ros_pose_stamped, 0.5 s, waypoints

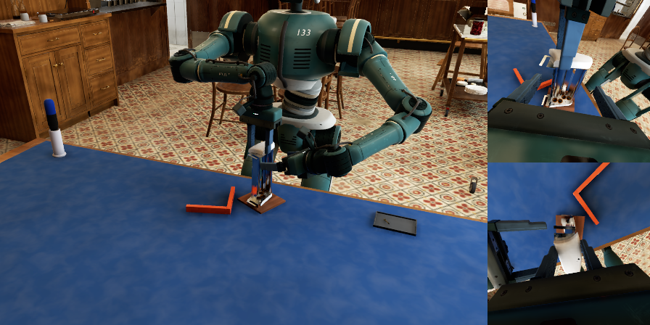R 432 50 191, 0 0 -100, -13 -99 0, 44. L 434 109 162, -37 -86 -34, -92 40 0, 100. Base. Camera 1423 457 670, -81 -37 -44, -42 91 1
right_pose: {position: {x: 0.4321, y: 0.0499, z: 0.1909}, orientation: {x: -0.998, y: 0.067, z: -0.002, w: 0.001}}
right_gripper: {position: 0.0440}
left_pose: {position: {x: 0.4342, y: 0.1094, z: 0.1617}, orientation: {x: 0.449, y: -0.684, z: 0.317, w: 0.480}}
left_gripper: {position: 0.0999}
base: {forward: 0.0000, left: 0.0000, turn_left: 0.000}

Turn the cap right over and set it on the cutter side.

right_pose: {position: {x: 0.4320, y: 0.0498, z: 0.1873}, orientation: {x: -0.998, y: 0.067, z: -0.002, w: 0.001}}
right_gripper: {position: 0.0341}
base: {forward: 0.0001, left: -0.0001, turn_left: 0.000}
